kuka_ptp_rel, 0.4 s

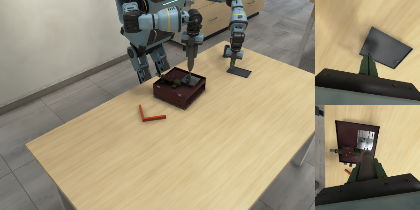R joints 121 44 -94 97 98 -93 113, 513 -240 1052, 1 0 -100, 87 49 0, 36. L joints 112 27 -127 81 -80 53 164, 537 198 806, 0 -4 -100, 91 41 -2, 2. Torso joints 458. Base. Camera 1332 -1324 1768, -55 55 -62, 71 70 0

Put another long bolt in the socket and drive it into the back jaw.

R: PTP_REL {A1 0.19, A2 0.05, A3 0.10, A4 0.08, A5 0.06, A6 -0.11, A7 0.05}
R: GRIP(0.0)
L: PTP_REL {A1 -2.59, A2 6.72, A3 9.30, A4 4.94, A5 4.19, A6 -2.34, A7 -37.93}
L: GRIP(0.0)
SET_torso({t1 -0.9})
